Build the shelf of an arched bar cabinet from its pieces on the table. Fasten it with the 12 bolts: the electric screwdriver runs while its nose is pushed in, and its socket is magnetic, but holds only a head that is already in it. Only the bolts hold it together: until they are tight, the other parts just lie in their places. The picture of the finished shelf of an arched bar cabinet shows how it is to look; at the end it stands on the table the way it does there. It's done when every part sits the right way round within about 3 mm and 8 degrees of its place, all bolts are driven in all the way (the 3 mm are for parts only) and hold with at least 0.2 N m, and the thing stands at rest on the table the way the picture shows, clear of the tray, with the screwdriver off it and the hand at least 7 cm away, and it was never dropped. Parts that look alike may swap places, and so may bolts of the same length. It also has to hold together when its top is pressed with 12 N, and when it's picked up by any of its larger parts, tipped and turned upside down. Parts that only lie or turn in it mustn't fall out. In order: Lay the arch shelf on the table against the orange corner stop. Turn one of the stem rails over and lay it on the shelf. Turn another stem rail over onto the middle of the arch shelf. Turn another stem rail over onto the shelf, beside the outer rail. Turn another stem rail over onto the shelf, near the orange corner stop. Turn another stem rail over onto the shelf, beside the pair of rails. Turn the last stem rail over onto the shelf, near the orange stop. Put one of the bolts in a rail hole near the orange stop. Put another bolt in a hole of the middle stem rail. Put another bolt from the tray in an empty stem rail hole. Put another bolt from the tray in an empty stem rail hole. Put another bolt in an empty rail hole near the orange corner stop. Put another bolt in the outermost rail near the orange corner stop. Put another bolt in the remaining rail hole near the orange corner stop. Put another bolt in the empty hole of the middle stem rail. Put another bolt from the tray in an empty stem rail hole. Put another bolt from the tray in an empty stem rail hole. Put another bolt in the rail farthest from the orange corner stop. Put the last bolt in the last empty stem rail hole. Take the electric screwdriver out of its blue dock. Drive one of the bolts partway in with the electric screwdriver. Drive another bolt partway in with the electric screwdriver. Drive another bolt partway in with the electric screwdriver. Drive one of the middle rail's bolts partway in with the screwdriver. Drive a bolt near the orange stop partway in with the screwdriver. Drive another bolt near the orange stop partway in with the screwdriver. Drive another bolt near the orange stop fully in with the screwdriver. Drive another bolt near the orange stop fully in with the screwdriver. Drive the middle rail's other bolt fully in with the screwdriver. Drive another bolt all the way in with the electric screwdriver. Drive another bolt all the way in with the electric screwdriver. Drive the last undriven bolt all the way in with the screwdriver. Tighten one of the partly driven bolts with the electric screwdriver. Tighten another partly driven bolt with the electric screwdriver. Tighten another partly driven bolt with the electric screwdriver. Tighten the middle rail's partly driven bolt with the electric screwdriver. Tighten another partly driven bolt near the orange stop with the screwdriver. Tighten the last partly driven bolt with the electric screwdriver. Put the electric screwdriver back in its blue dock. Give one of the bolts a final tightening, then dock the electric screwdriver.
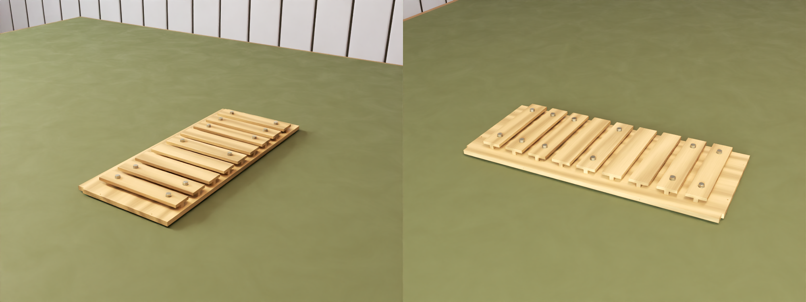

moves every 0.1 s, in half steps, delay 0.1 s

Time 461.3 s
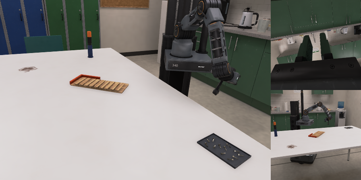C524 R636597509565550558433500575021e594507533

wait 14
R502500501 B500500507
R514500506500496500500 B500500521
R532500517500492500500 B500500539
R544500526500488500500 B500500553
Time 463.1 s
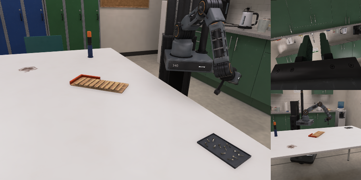C524 R642597512561550561429500571021e601507534

R544500528500488500500 B500500562
R535500525500490500500 B500500568
R523500520500492500500 B500500570
R512500513 B500500568
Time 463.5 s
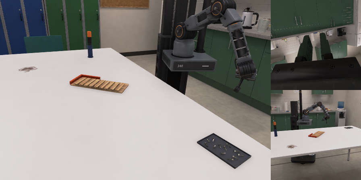C524 R668597532542550576413500549021e622507542

R501500504 B500500562
R491500492500502500500 B500500552
R483500478500506500500 B500500539
R477500467500510500500 B500500523
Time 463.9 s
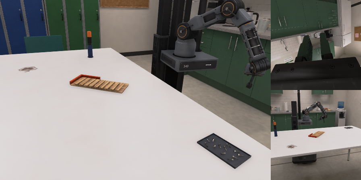C524 R681598548528550582406500533021e633507549

R471500459500512500500 B501500507
R468498456499514498500 B506500494
R468500457500512500500 B514500484
R472502463500510500500 B523499474
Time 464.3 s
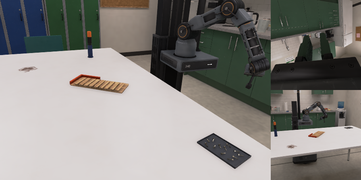C524 R677597540535550579408501540021e628507542

R475502468500510500500 B531499466
R477500472500510500500 B539498459
R478500477500508500500 B547498452
R480500481500506500500 B553497445
